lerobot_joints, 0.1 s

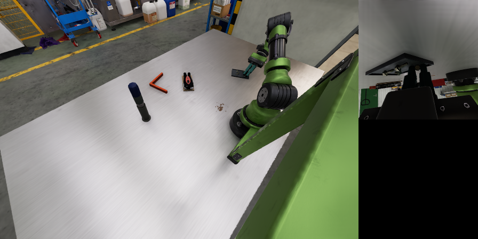R joints 54 65 -28 66 -10 129 -41, 202 -350 22, 2 74 -67, -100 3 0, 11. Camera 29 451 532, 38 -38 -84, -70 -71 0
{"j1.pos": 53.9, "j2.pos": 65.1, "j3.pos": -28.3, "j4.pos": 66.4, "j5.pos": -10.4, "j6.pos": 129.1, "j7.pos": -41.1, "grip.pos": 11}

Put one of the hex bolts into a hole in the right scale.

{"j1.pos": 53.6, "j2.pos": 63.4, "j3.pos": -28.1, "j4.pos": 67.4, "j5.pos": -11.0, "j6.pos": 129.2, "j7.pos": -41.6, "grip.pos": 0}
